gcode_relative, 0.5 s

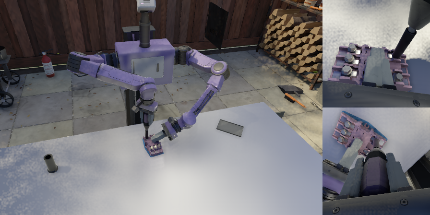R 455 -88 157, 0 -1 -100, -67 -74 0, 34. L 492 -60 50, 4 -91 -41, -100 -5 0, 0. Base. Camera 1320 -309 958, -74 25 -62, 29 96 4

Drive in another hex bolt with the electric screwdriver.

T1 G91 G1 X0.0 Y0.0 Z0.0 A0.0 B0.0 C0.0 S0.0
